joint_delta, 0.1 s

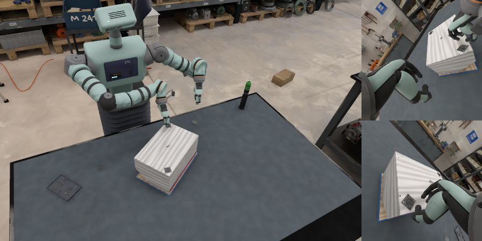R joints 89 3 -78 90 91 -128 158, 401 143 186, 1 0 -100, 98 -18 1, 12, tips 14 22 91, 14 56 92, 6 36 62. L joints 14 55 19 132 107 -118 53, 390 335 271, 0 0 -100, -94 34 0, 12, tips 14 -22 91, 15 -57 92, 5 -36 62. Torso joints 267. Base. Camera 1309 -251 1151, -64 34 -69, 43 90 5

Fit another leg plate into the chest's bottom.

R502502500503505497503499t500500500i500500500m500500499 L500500500500500500500499t500499500i499499500m500500500
